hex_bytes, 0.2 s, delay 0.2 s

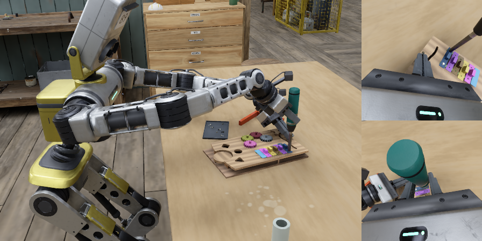R 339 531 1095, 69 70 19, 26 0 -96, 33. L 362 647 1185, 55 64 -54, -70 0 -71, 2. Base. Camera 691, -2 43 90, 100 4 0

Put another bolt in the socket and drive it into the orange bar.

81B8027E7800800800FCC800800800800800800FF8800800800
